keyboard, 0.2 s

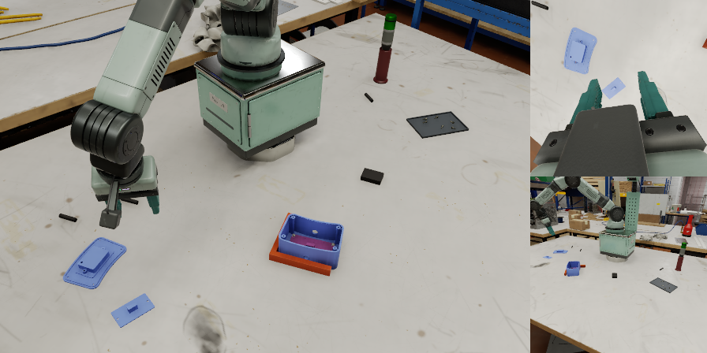R -225 599 624, -5 94 33, 99 0 16, 54. Camera 816, 0 65 76, 100 0 0

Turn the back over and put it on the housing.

> a33 f16 w7 i1 e8
